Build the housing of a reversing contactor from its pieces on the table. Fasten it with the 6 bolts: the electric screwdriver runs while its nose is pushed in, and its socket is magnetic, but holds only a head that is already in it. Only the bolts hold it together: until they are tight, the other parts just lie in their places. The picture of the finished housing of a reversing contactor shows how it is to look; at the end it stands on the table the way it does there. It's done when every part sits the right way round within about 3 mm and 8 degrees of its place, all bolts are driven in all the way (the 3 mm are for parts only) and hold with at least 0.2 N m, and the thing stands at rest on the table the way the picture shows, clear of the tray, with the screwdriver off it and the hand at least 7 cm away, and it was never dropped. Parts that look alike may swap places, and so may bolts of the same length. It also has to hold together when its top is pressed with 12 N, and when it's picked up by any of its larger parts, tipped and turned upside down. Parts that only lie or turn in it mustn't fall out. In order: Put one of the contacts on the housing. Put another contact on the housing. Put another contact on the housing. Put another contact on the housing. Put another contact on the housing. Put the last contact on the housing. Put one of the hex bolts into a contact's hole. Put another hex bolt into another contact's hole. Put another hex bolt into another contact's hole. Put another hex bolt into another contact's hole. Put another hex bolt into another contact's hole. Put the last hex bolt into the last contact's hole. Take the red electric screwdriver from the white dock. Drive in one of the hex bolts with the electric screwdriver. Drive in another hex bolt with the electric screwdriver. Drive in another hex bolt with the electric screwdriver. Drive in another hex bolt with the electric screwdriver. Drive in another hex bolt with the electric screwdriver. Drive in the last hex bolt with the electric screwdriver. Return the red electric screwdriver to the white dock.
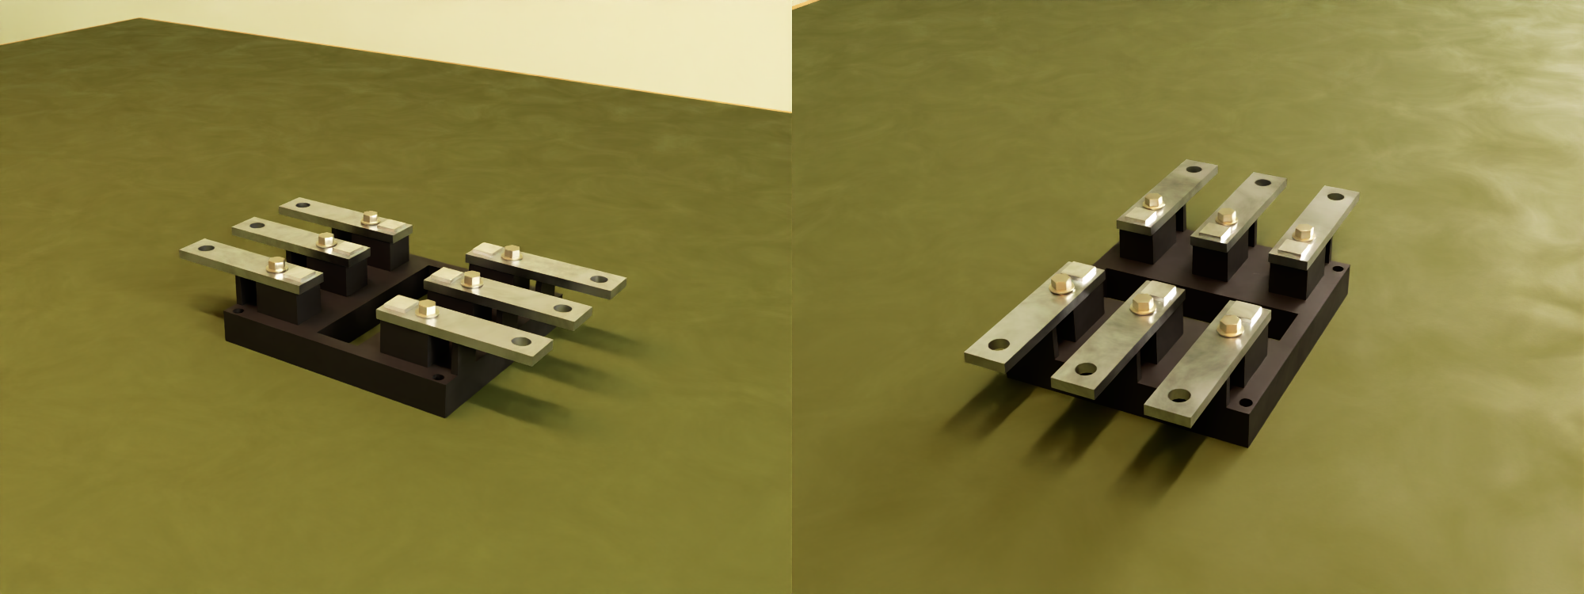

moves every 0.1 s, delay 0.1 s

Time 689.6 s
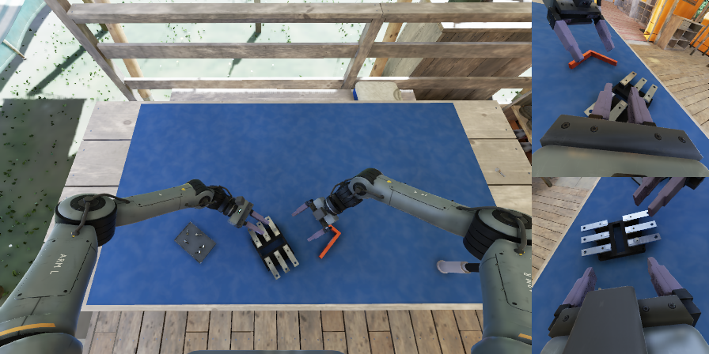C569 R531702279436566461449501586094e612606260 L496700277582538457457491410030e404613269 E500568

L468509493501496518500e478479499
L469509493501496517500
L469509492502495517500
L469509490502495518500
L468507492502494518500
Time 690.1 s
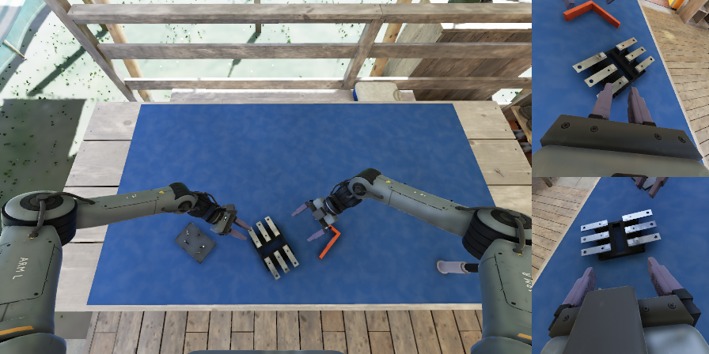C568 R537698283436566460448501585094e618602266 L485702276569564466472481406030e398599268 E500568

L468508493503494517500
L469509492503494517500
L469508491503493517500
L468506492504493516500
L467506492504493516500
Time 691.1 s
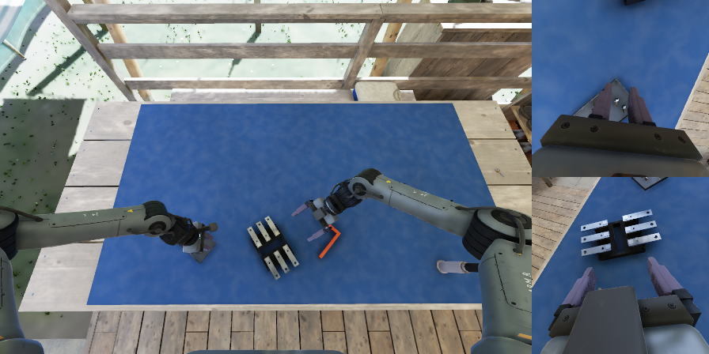C568 R537698283436566460448501585094e618602266 L449710267521597492511489401030e382590259 E500568

L470508493505493513500
L477510495504495510500
L485510498503496506500
L493507498502498503500
hold
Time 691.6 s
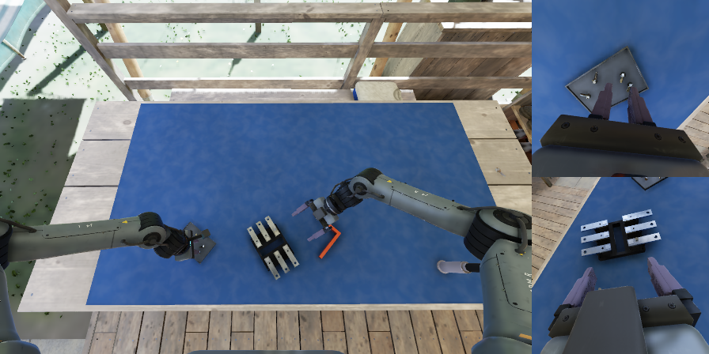C568 R531702279436566461449501586094e612606260 L430718262503600501521500402030e372595253 E500568

hold
L501500501
hold
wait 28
L501500500500500500492
L504501501
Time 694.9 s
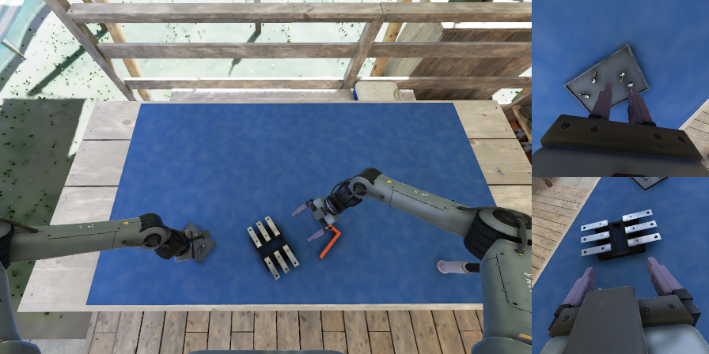C568 R531702279436566461449501586094e612606260 L430718262503600501521500402030e373596253 E500568

L508502502500500500488
L513504503
L516505503
L516505503
L514505503
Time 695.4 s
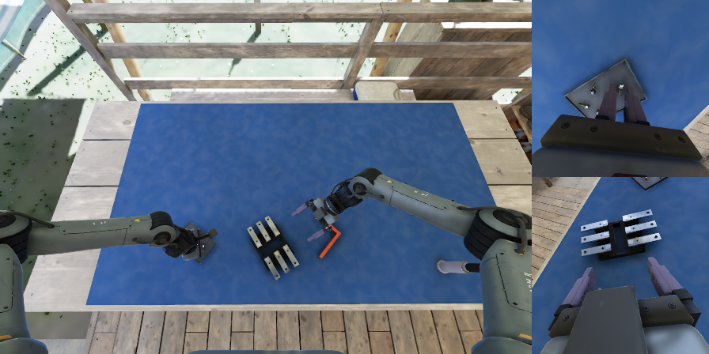C568 R531702279436566461449501586094e612606260 L436720263503600501521500402018e377598256 E500568

L510506502
L505507501
L502508500
L500508500
L500506499
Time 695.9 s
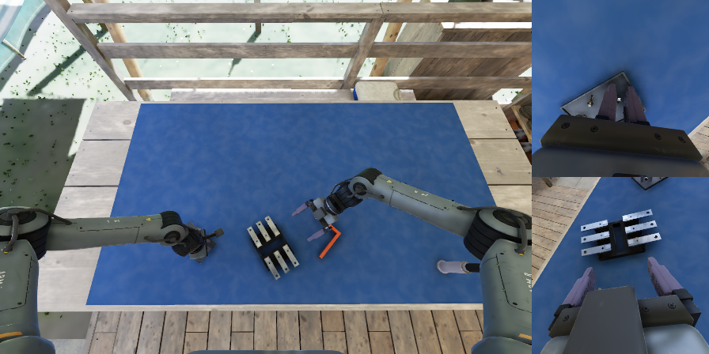C568 R531702279436566461449501586094e612606260 L440724264503600501521500402018e381602259 E500568

L500504499
hold
hold
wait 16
L500500500499499500500
L499500500
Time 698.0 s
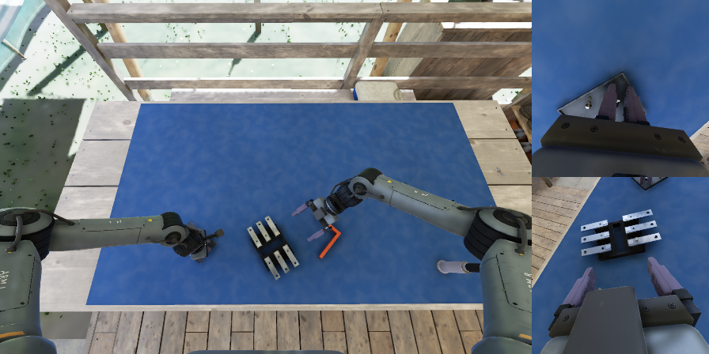C568 R531702279436566461449501586094e612606260 L440725264503600501521500402018e382603259 E500568

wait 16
L500500500500500500493
hold
hold
L500500500500500500504
hold
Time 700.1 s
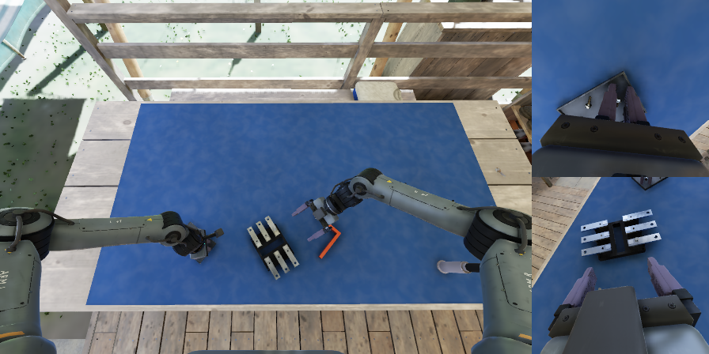C568 R531702279436566461449501586094e612606260 L439725264503600500522500402018e382603259 E500568

L500500500500500500496
hold
hold
hold
hold
L500500500500500500497
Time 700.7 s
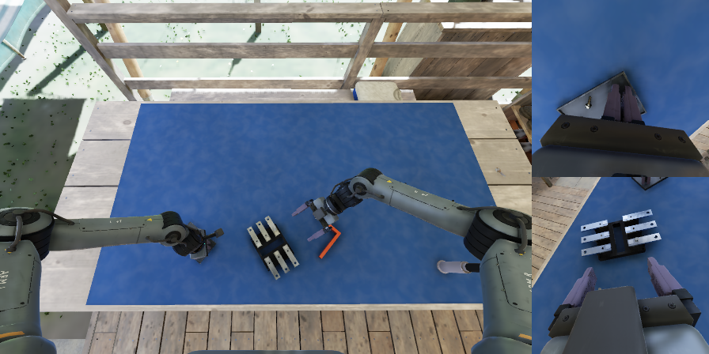C568 R531702279436566461449501586094e612606260 L439725264503600500522500402008e382603259 E500568

hold
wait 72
L500499500
L500497501
L500489501
L500478501
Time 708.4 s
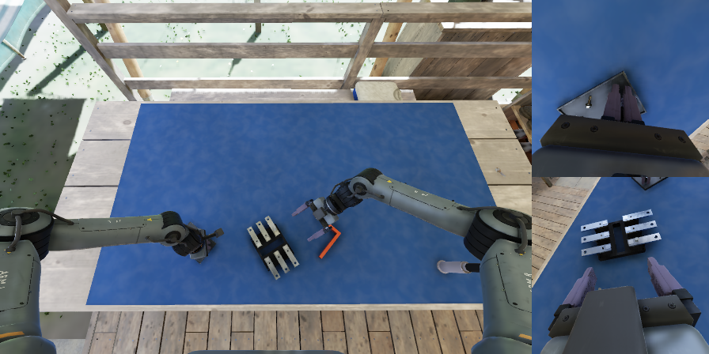C568 R531702279436566461449501586094e612606260 L439725264503600500522500402008e381603259 E500568

L502472500500500499500
L504470500499501498500
L510476501498503494500
L518485503497505489500
L523492503496506486500
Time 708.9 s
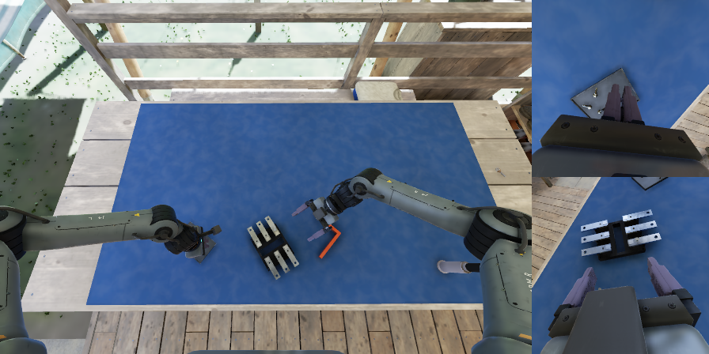C569 R531702279436566461449501586094e612606260 L442711264508600499520498402008e376595257 E500568

L527494503496506484500
L528495503496506483500e500499500
L527495503496506483500
L527495504497506483500
L527495503498506483500
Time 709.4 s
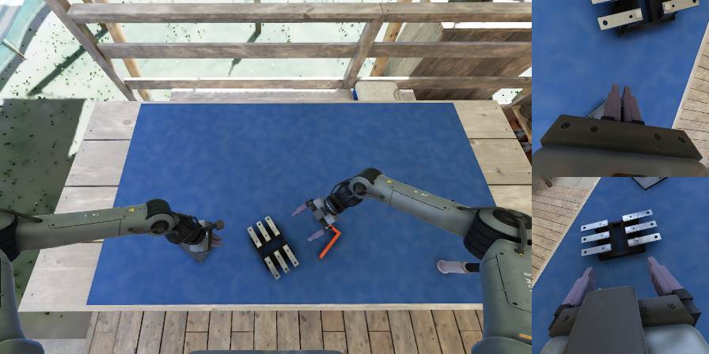C569 R531702279436566461449501586094e612606260 L456707266536593489506486401008e375595257 E500568

L527494503498506482500
L527494504498506482500
L526495505499505482500
L526496504499505482500
L526495504499505482500
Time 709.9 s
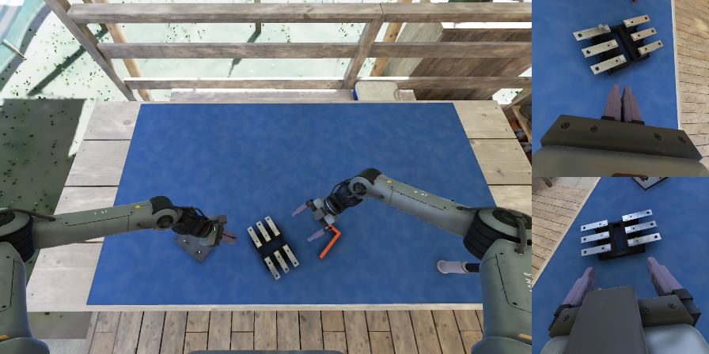C568 R531702279436566461449501586094e612606260 L471704268563575480489483402008e378599257 E500568

L527494504499504482500
L526493505500504482500
L525492505500504482500
L525493503500503482500
L525493503500502482500
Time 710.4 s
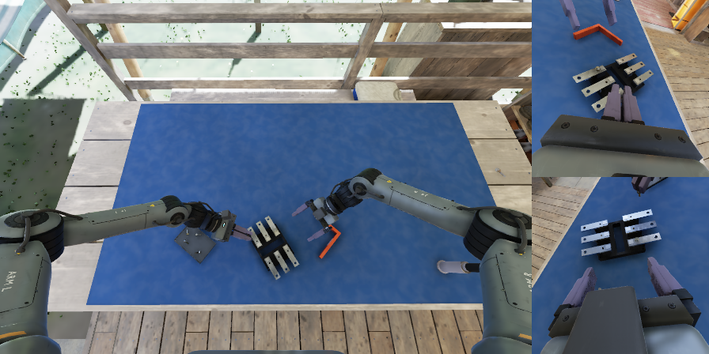C568 R531702279436566461449501586094e612606260 L485701271582550473476488404008e385608259 E500568

L524494503500502482500
L524495504501502482500
L519501504501501486500
L512510502500501491500
L505516501500500495500
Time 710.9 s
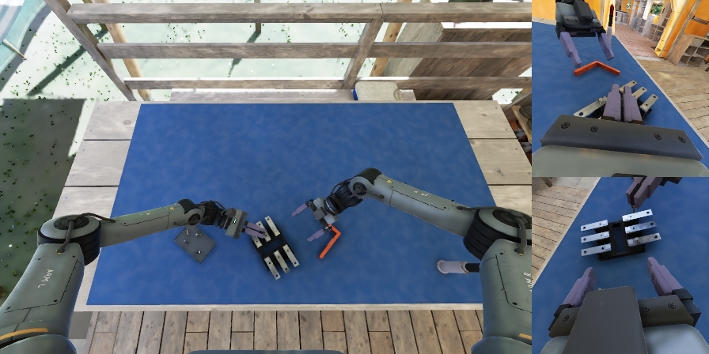C568 R531702279436566461449501586094e612606260 L498699273593521470469498405008e396619259 E500568

L502519501
L501516500500500500500
L501510500
hold
L499501500
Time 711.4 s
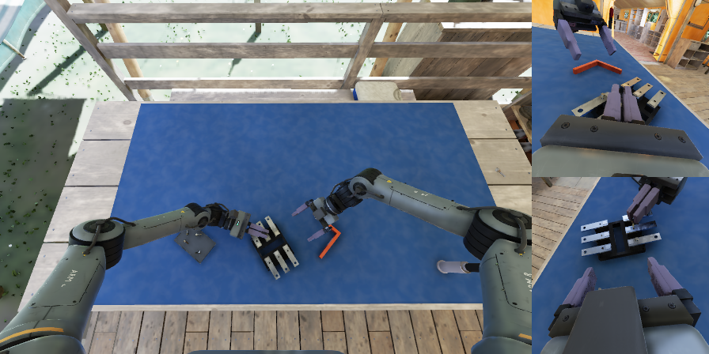C569 R531702279436566461449501586094e612606260 L500707273594517469469499405008e404626258 E500568

hold
hold
hold
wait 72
L500501500
L500502500
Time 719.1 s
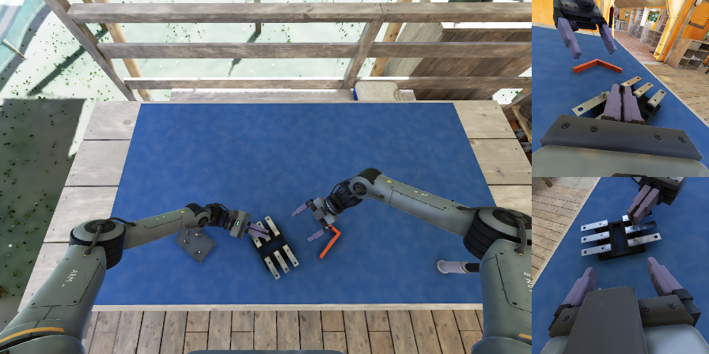C568 R531702279436566461449501586094e612606260 L500707273594517469469499405008e404626257 E500568

L501502500
L501503500500500501500
hold
hold
hold
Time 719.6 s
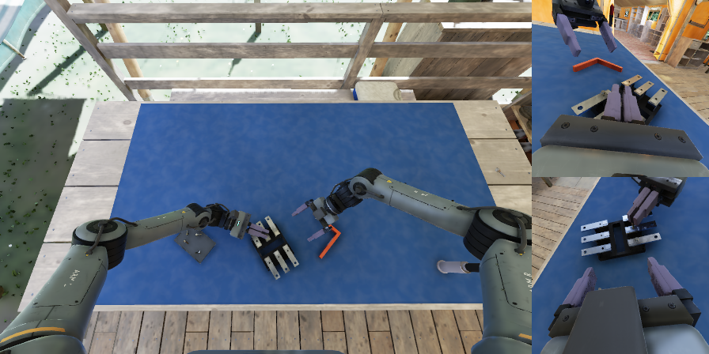C568 R531702279436566461449501586094e612606260 L500708273593518469469499405008e405626258 E500568

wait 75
L499500500
L499501500
L499502500
L500502499
hold
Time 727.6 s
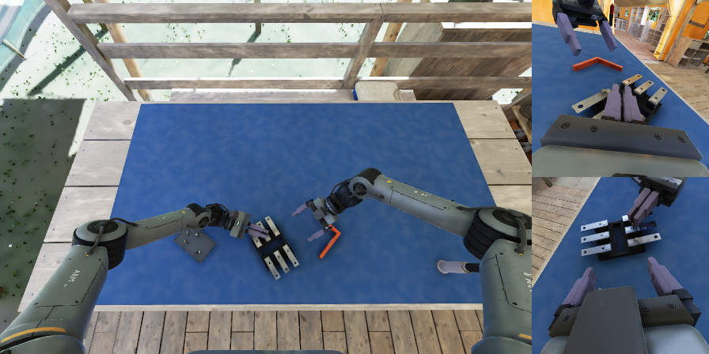C568 R531702279436566461449501586094e612606260 L500708273593518469469499405008e405626257 E500568

L500501500
L500502500
L501502500
hold
hold
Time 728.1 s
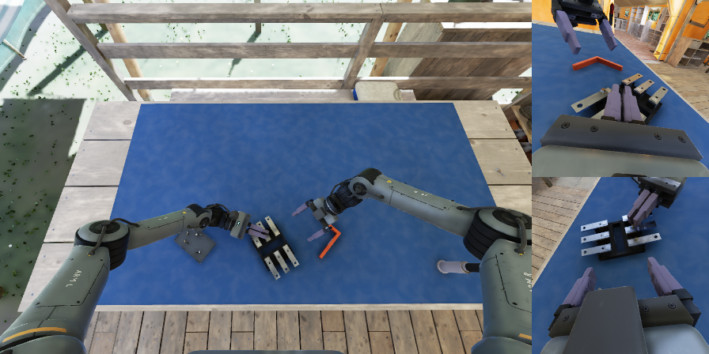C568 R531702279436566461449501586094e612606260 L500709273593518469469499405008e406627257 E500568

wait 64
L500502500
L500503500
L500504500
L500504500
hold
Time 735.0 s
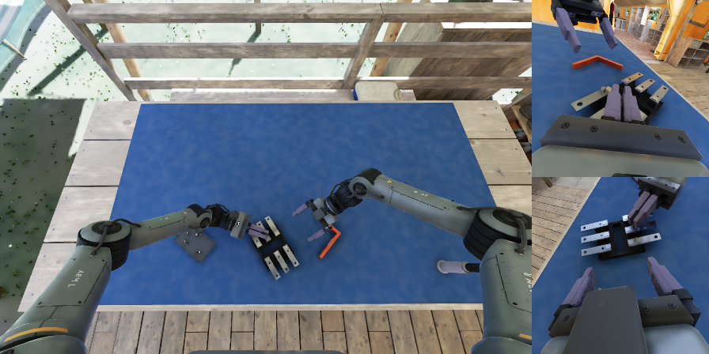C568 R531702279436566461449501586094e612606260 L500710273593518469469499405008e407627257 E500568

hold
L500500500
hold
hold
L500500500500500500513
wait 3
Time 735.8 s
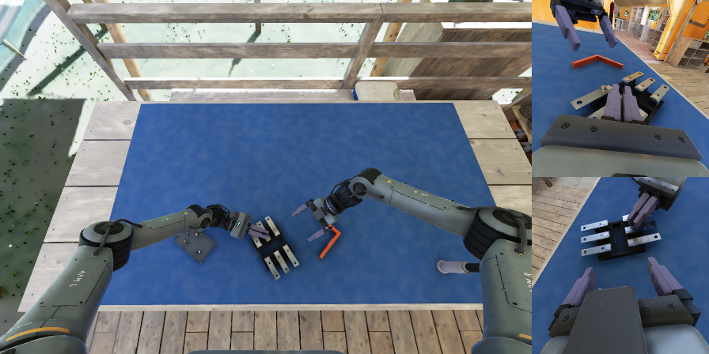C568 R531702279436566461449501586094e612606260 L500711273593518469469499405009e407628257 E500568

hold
hold
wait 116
L499498500
L499495500500500500504
L497488501
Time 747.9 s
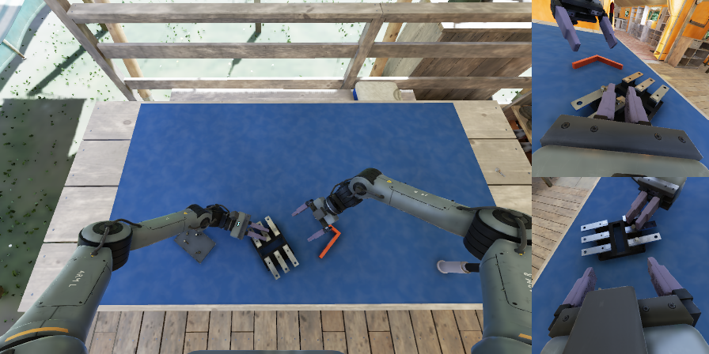C568 R531702279436566461449501586094e612606260 L500710273593518469469499405021e407628257 E500568

L495479501500500500508
L491475501500500502500
L488477500500500504500
L482487497500499508500
L475499493500498514500
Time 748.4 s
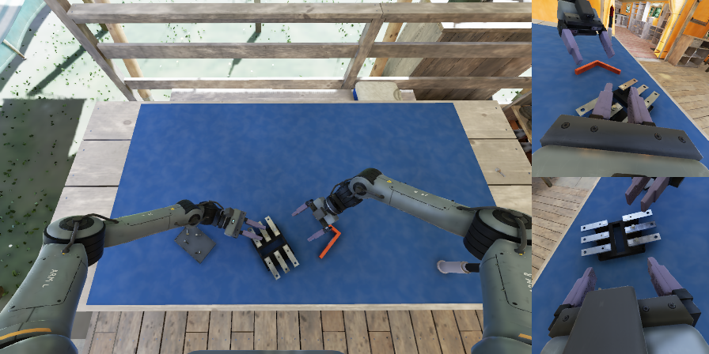C568 R531702279436566461449501586094e612606260 L495700273593523470470498405029e396620258 E500568

L470506491500498517500
L469509492500498518504
L469510492500498519500
L469509493500497519500
L468509493501496519500
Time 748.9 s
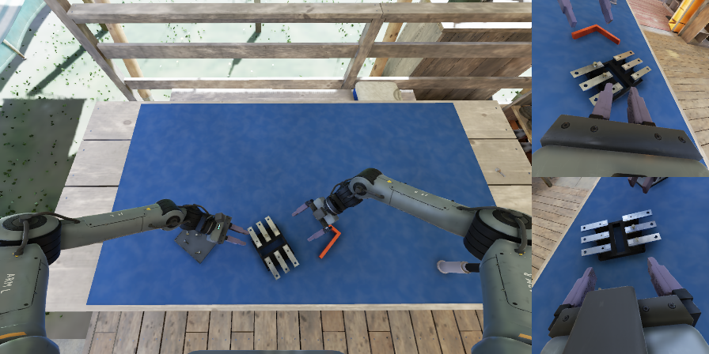C568 R531702279436566461449501586094e612606260 L479703268581552474476489403033e383607257 E500568

L467509492501496519497
L467508492501496519500
L468508492502496518500
L468508492502496518507
L467508492502495519500
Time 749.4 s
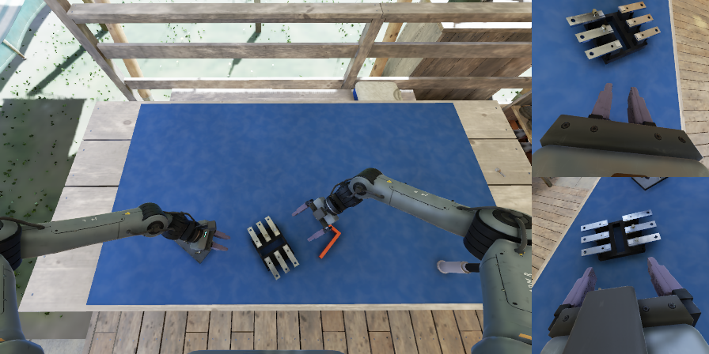C568 R531702279436566461449501586094e612606260 L460708264559579482489486402030e374598253 E500568

L467508492502494519500
L467507492503494518500
L466507493503495518500
L465507493504494518500e496494497
L466507493504494517500
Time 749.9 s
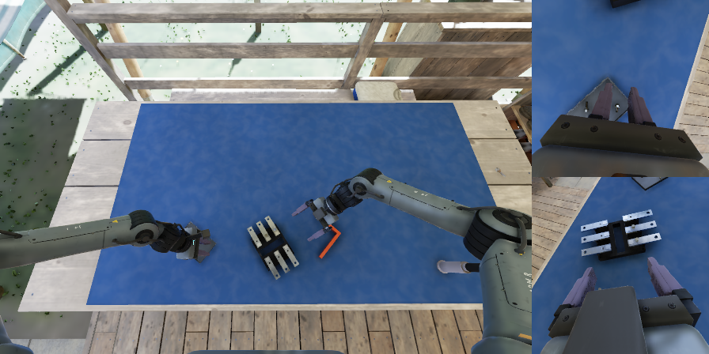C569 R531702279436566461449501586094e612606260 L441712260530595492505490401030e369594249 E500568

L467507493504494517500
L473508494504495515500
L480510495503496511500
L488509497502498507500
L495507499501499503500
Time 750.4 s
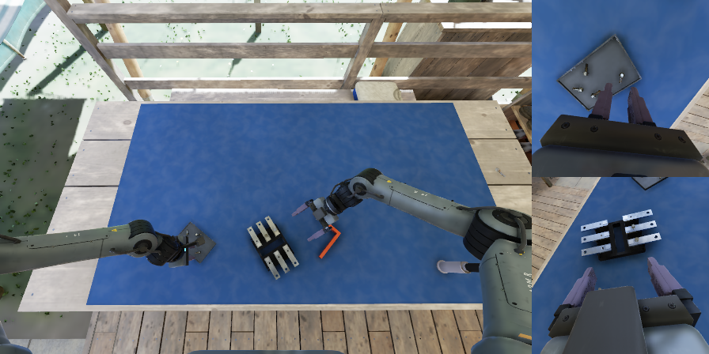C568 R531702279436566461449501586094e612606260 L426717257504600500516499401030e368594248 E500568

hold
hold
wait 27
L500500500500500500492
L503501500
L506501501500500500488
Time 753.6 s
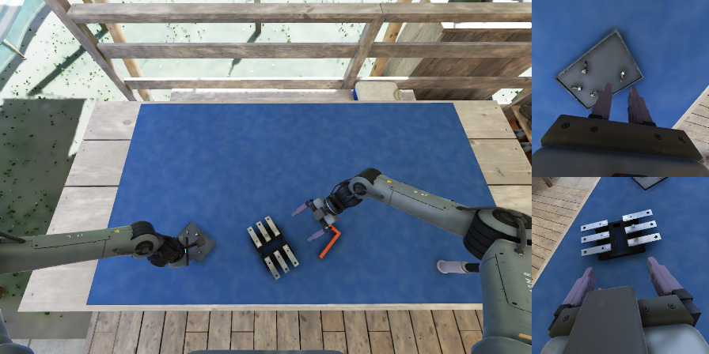C568 R531702279436566461449501586094e612606260 L426718257503600501516500401030e369595248 E500568

L510503502
L513505503500499500500
L516505504
L517505504500499500500
L513505503
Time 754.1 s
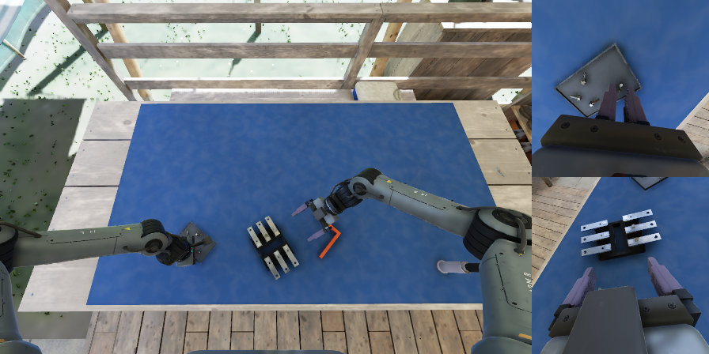C568 R531702279436566461449501586094e612606260 L432720258503600501517500401018e373598252 E500568

L508506501
L503508500
L501509500
L500508499
L500506500
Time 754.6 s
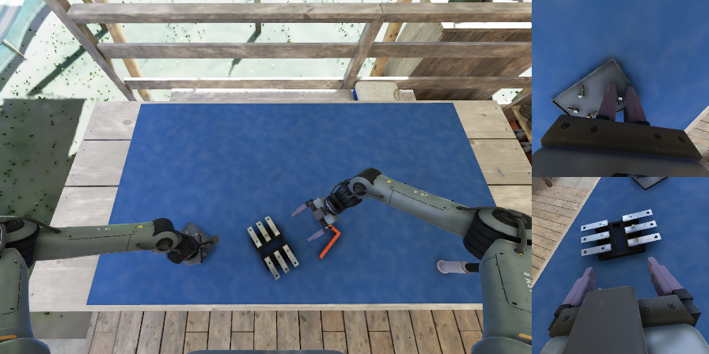C568 R531702279436566461449501586094e612606260 L436724259503600501518500402018e377602254 E500568

hold
hold
L500500500
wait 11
L500500500500500500493
hold
hold
L500500500500500500504
hold
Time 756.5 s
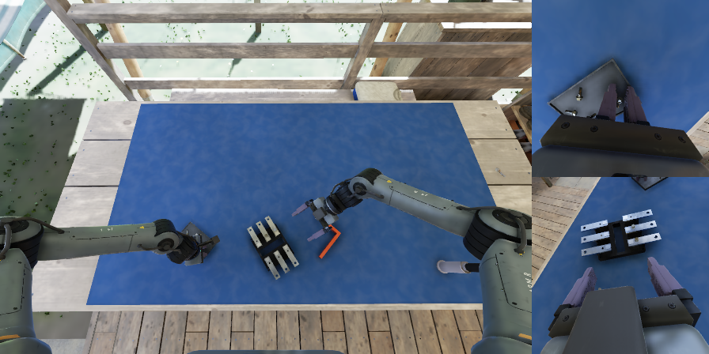C568 R531702279436566461449501586094e612606260 L436726259503600501517500402014e378603254 E500568

L500500500500500500496
hold
hold
hold
hold
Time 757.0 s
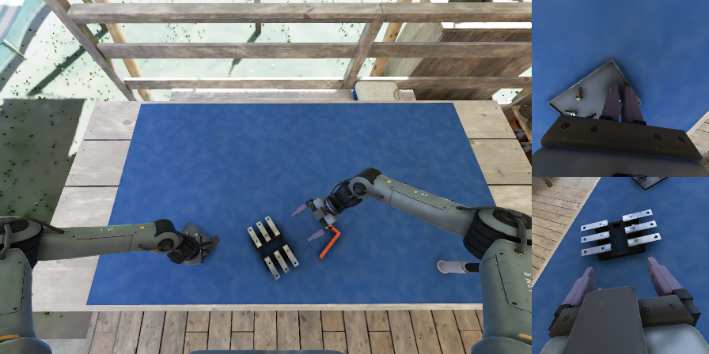C568 R531702279436566461449501586094e612606260 L436726259503600501518500402008e378603254 E500568

hold
hold
L500500500500500500497
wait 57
L500497499
L500492499
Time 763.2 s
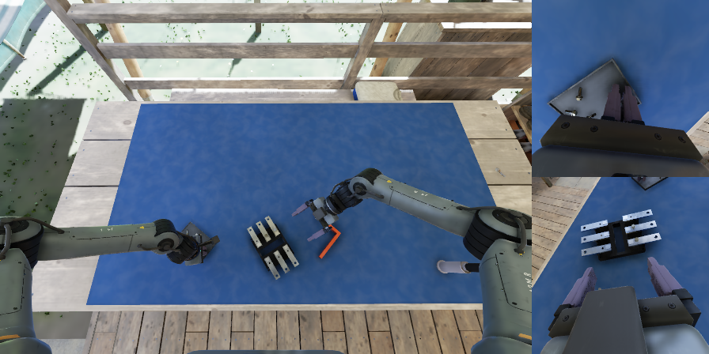C568 R531702279436566461449501586094e612606260 L436725259503600501517500402008e378603254 E500568

L500483499
L501476500
L502472500499500499500
L507474501498501496500e492484500
L514482502497503491500
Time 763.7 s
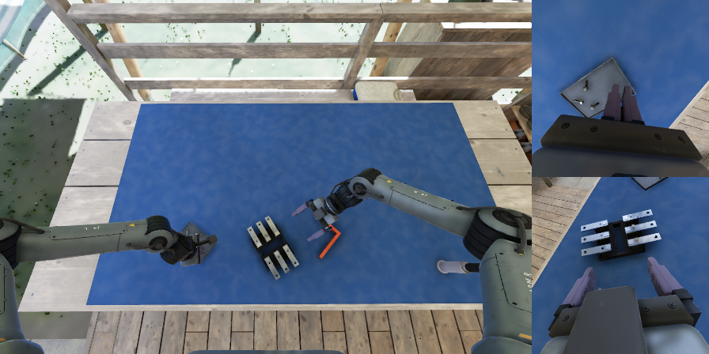C568 R531702279436566461449501586094e612606260 L437714258505600500517499402008e374598253 E500568

L520489503497505487500
L523494503496506485500
L525496503496506484500
L526495503496506483500
L526495503497506482500
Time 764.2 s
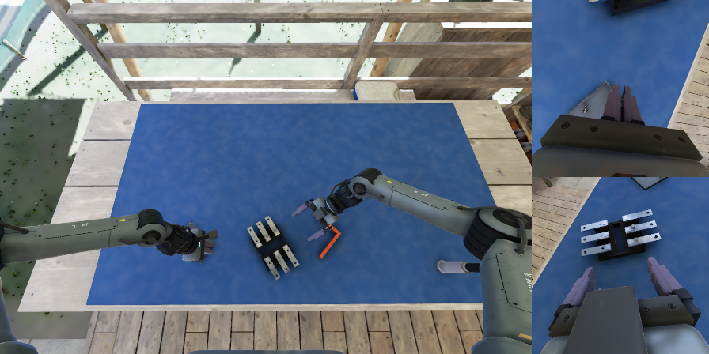C568 R531702279436566461449501586094e612606260 L449709260530595491506489401008e371594252 E500568

L525495504497506482500
L523494504497506483500
L523494503498505483500
L524494503498505482500
L525494503498505482500
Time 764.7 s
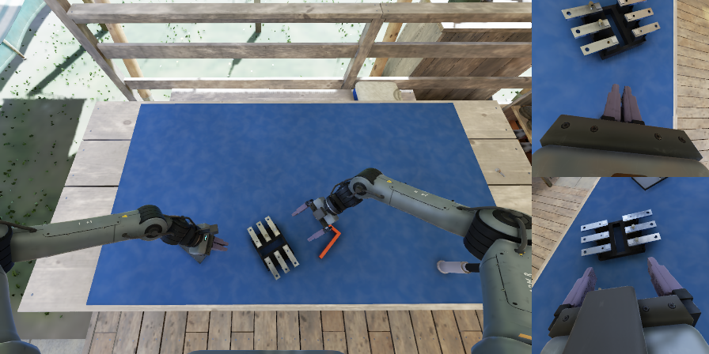C568 R531702279436566461449501586094e612606260 L463705262558579482490485402008e372597251 E500568

L525495505499504482500
L524495506499504482500
L523495505499504482500
L523494505499504482500
L524493505499503482500
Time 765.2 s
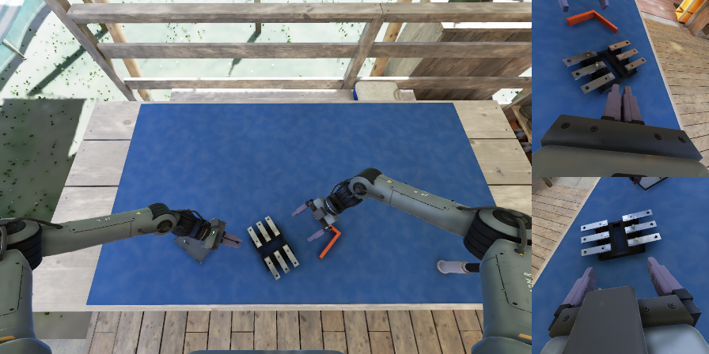C568 R531702279436566461449501586094e612606260 L476702264580555474477488403008e378604254 E500568

L523492505500503482500
L521492505500502482500
L521493505500502482500
L519498503500502484500
L513506502500501489500
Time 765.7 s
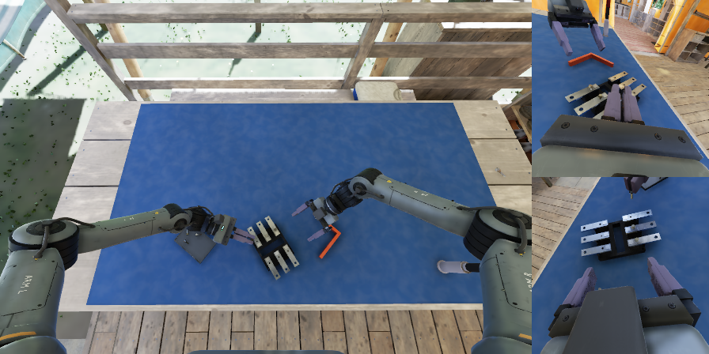C568 R531702279436566461449501586094e612606260 L488698267592524469469497405008e387614255 E500568

L507514500500500494500
L503520499
L501519499
L500512499
L499506500
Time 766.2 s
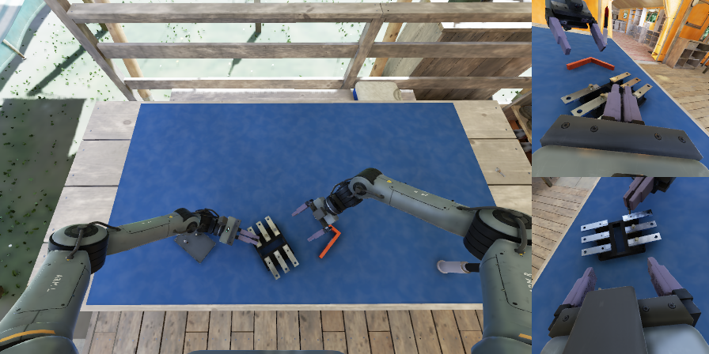C569 R531702279436566461449501586094e612606260 L491706267594517469468500405008e396623255 E500568

hold
hold
hold
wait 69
L500501501
L500502501499501500500
